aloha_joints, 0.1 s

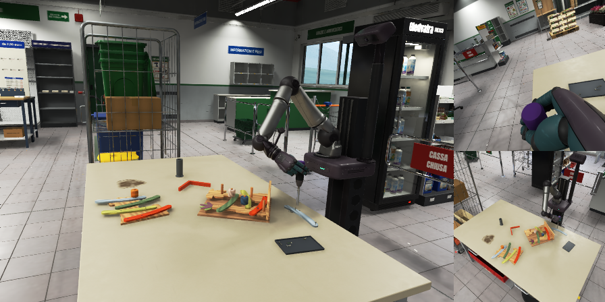R joints 13 43 27 101 41 74 -66, 361 214 195, -81 22 -55, 27 96 -1, 0, tips 16 42 122, 23 55 125, 6 57 124, -10 43 56, -22 42 51. Torso joints 644. Base. Camera 1208 1304 573, -39 -90 -22, -92 39 3
[0.228, 0.750, 0.469, 1.755, 0.710, 1.292, -1.159, 0.00, 0.016, 0.042, 0.122, 0.023, 0.055, 0.125, 0.006, 0.057, 0.124, -0.010, 0.043, 0.056, -0.022, 0.042, 0.051, 0.644, 0.000, 0.000, 0.000]

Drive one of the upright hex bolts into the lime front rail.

[0.229, 0.756, 0.462, 1.748, 0.703, 1.297, -1.155, 0.00, 0.015, 0.049, 0.120, 0.022, 0.051, 0.123, 0.006, 0.054, 0.123, -0.011, 0.042, 0.056, -0.021, 0.042, 0.051, 0.644, 0.000, 0.000, 0.000]
